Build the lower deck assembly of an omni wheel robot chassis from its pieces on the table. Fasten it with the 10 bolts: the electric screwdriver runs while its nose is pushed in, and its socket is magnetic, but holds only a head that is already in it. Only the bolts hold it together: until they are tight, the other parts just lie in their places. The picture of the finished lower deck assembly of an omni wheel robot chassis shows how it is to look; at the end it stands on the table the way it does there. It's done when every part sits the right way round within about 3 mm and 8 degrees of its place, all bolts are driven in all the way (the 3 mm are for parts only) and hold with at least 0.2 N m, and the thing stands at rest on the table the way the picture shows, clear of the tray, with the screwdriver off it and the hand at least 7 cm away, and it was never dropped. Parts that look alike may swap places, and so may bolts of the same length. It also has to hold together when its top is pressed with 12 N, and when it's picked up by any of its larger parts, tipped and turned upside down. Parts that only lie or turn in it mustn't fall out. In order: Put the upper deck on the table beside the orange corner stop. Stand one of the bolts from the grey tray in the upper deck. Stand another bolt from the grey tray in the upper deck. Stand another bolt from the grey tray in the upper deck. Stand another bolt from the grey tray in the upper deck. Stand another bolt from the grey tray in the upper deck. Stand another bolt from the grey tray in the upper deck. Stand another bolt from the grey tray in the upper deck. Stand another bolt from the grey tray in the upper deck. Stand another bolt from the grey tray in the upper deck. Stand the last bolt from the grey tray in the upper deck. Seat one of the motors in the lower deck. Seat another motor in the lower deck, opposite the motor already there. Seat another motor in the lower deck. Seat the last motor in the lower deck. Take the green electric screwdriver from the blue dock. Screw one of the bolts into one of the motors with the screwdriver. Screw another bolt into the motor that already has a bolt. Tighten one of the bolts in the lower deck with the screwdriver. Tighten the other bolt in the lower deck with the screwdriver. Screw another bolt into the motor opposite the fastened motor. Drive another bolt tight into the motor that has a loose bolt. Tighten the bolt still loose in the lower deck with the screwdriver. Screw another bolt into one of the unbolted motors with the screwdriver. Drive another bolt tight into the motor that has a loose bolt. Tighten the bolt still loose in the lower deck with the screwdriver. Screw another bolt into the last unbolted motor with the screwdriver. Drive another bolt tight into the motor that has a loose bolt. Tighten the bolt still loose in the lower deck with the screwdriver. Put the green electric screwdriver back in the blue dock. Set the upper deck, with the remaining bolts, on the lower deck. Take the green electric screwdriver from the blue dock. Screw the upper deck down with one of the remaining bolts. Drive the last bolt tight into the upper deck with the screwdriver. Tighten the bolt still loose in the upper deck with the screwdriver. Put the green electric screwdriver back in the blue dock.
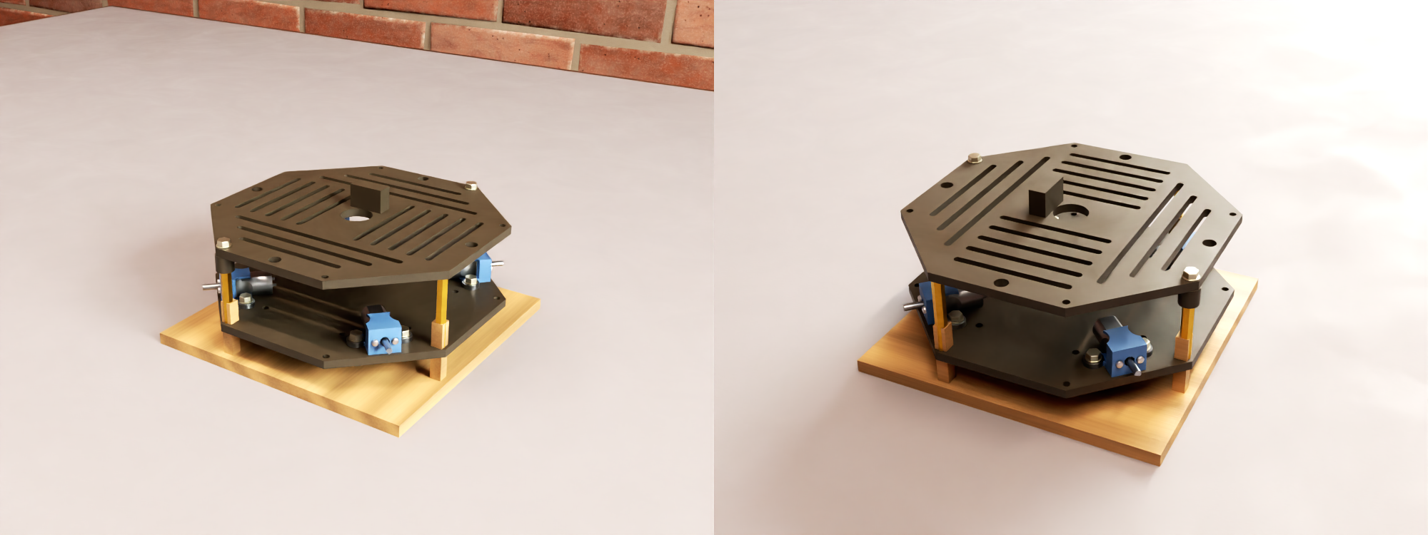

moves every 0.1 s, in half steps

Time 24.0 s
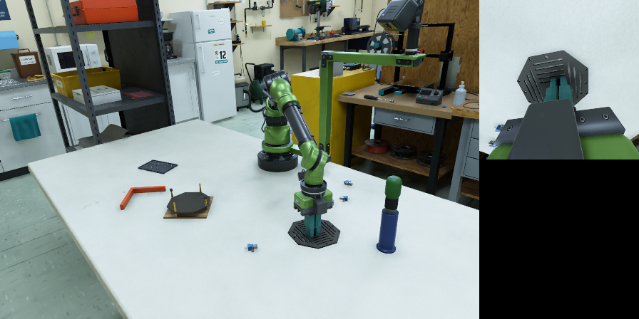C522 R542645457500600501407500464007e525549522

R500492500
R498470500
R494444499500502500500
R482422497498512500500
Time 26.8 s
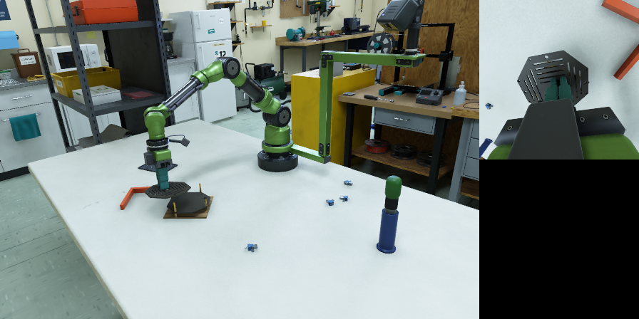C522 R428624503500599489450510586007e485538553

R433500577497532495500
R436500580496532497500
R440500582498532498500
R445500587499530496500
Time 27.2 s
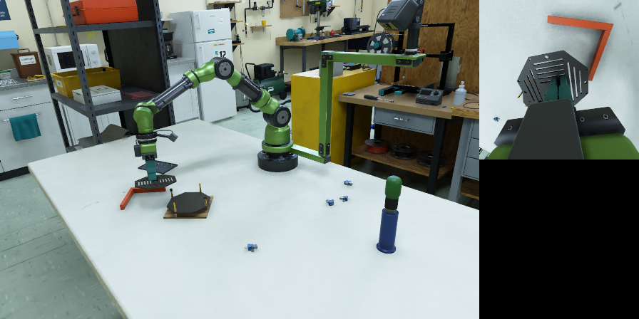C522 R416624519500599487470513594007e480539560

R449498592499530496500
R452498594497532495500
R453500592497530495500
R453504592499526496500
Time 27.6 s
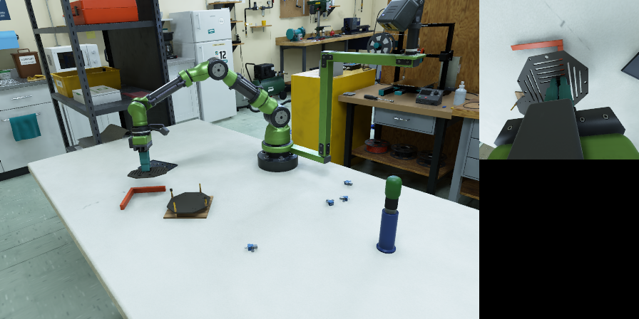C522 R404624542500599484495516599007e475540568

R459510587498520498500
R467526576
R478538559500502500500
R487542533
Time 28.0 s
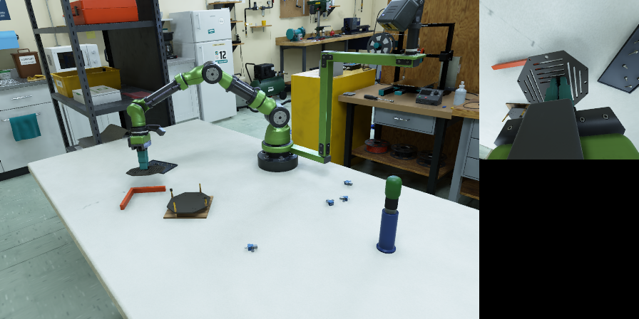C522 R398630557500599484502516599007e470544575

R494536513
R500522502
hold
hold
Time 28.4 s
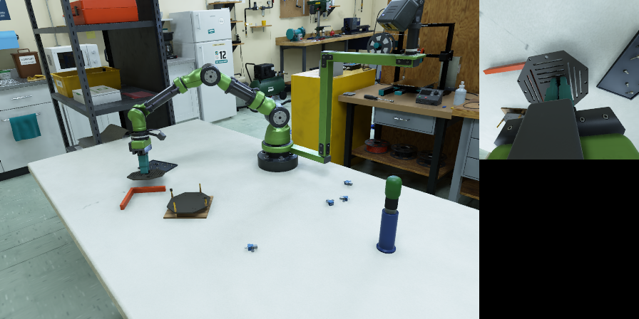C522 R398634557500599484501516599007e468546575

R500498500
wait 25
R500502500
R498510500
R492528501500498500500
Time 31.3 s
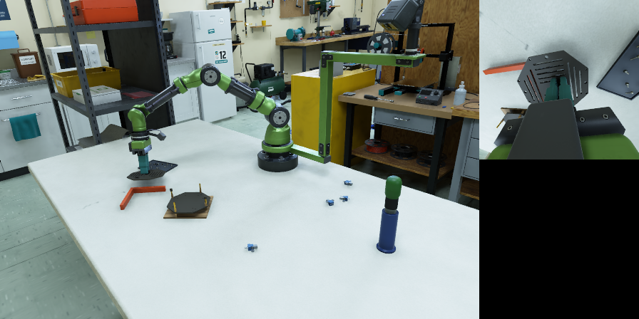C522 R398635557500599484501516599007e468547575

R490534501500496500500
R494522499
R500506500
hold
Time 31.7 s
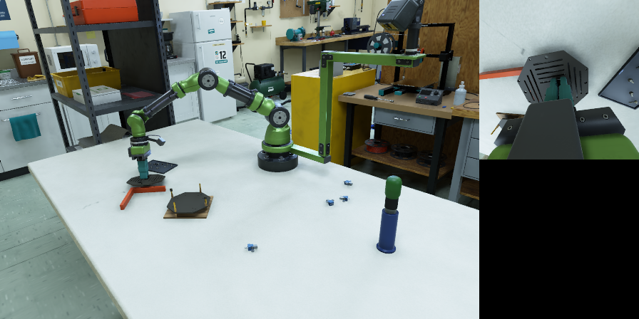C522 R396640557500599484500516599007e466550575

hold
R500500500
R500502500
R500510500
R500518500
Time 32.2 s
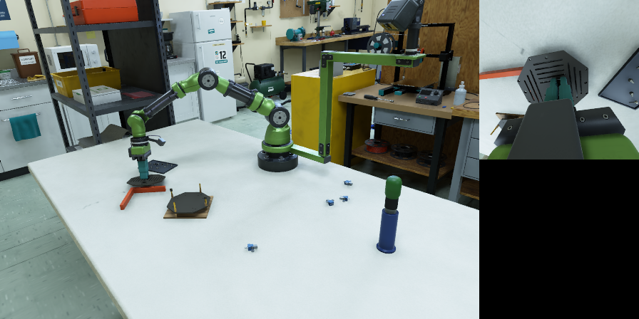C522 R396640557500599484500516599007e466550575

R500514500
R500506500
hold
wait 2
R500502500500500502521
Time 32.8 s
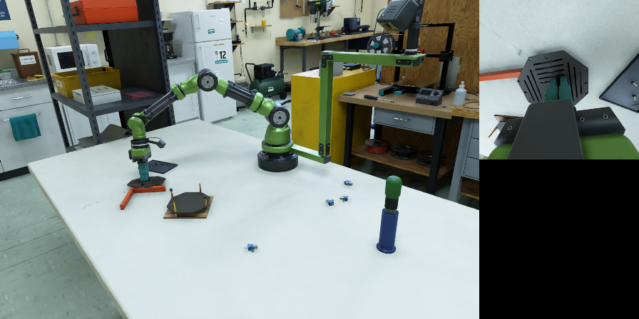C522 R396642557500599484500516599007e465551575

hold
hold
hold
hold
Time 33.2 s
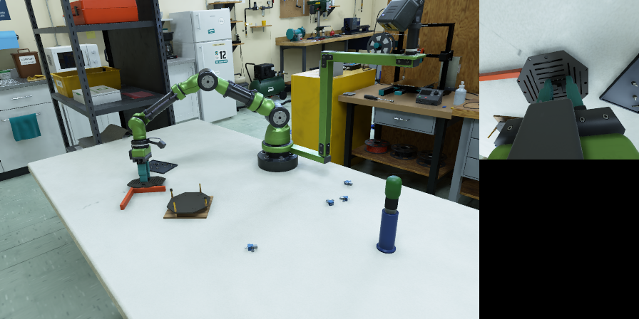C522 R396643557500599484500516599028e465551575

hold
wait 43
R500496500
R500478502502492500500
R499458504504482503483
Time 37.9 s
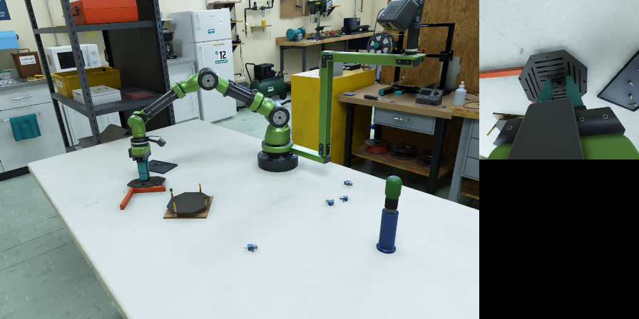C522 R396639558500599485495515599028e466550575

R501438506505466505500
R502424512507454505500
R497422524507446505500
R493430537507444505500
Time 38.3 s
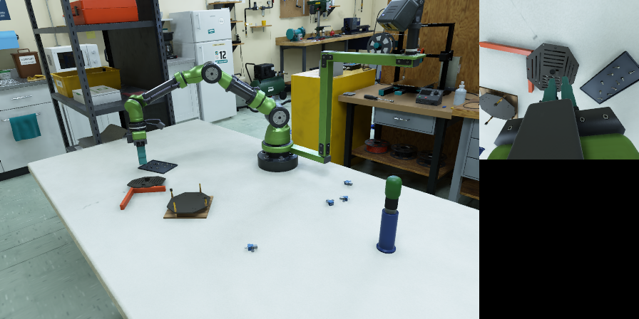C522 R396624561500599490461509592011e469545577

R490450557509444505500
R488470573509444505500
R487490581508446503500
R489502579508446501500
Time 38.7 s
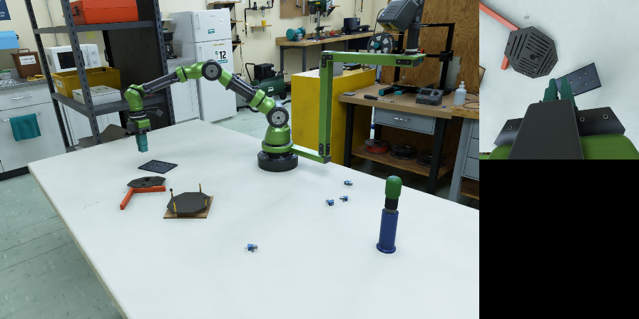C522 R394618575499600495431503572011e470543583

R490514571508450501500
R491522561506460501500
R494526542504476501500
R497528522
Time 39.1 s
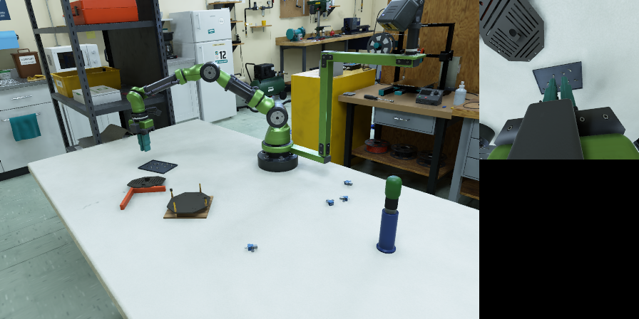C522 R392623588500600500413500549011e468546589

R499518510
hold
hold
hold
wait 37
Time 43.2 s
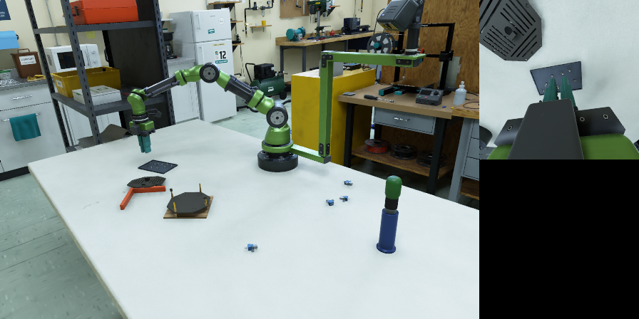C522 R392624589500600500413500549011e467546589

R498504502500496500500
R493516509500480500500
R488526516500464500500
R487530520500452500500
